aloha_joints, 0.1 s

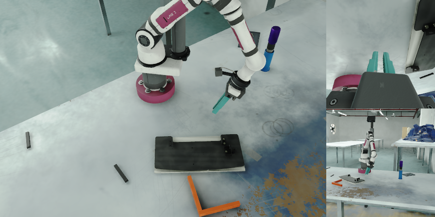R joints -76 40 109 -34 65 -15, 125 271 62, 13 -42 -90, 99 -4 16, 10. Camera 812 264 857, -63 -18 -76, -21 98 -6
[-1.332, 0.690, 1.900, -0.597, 1.143, -0.265, 0.13]

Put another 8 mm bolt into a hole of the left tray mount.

[-1.537, 0.713, 1.885, -0.671, 1.169, -0.318, 0.17]
